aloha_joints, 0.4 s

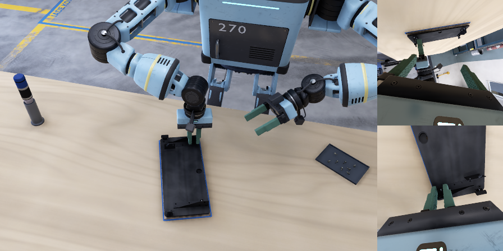R joints 98 33 -105 115 -114 74 -110, 398 -116 47, 7 1 -100, 29 -96 1, 15. L joints 98 57 -114 137 -13 -29 53, 389 71 163, 49 -76 -43, 85 31 42, 110. Torso joints 446. Base. Camera 1185 43 959, -67 -15 -72, -23 97 1
[1.708, 0.990, -1.996, 2.387, -0.221, -0.498, 0.930, 1.00, 1.718, 0.578, -1.839, 2.006, -1.995, 1.289, -1.914, 0.14, 0.446, 0.000, 0.000, 0.000]

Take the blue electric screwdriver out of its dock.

[1.708, 0.990, -1.996, 2.386, -0.221, -0.498, 0.930, 1.00, 1.771, 0.594, -1.800, 2.052, -1.930, 1.338, -1.912, 0.14, 0.446, 0.000, 0.000, 0.000]
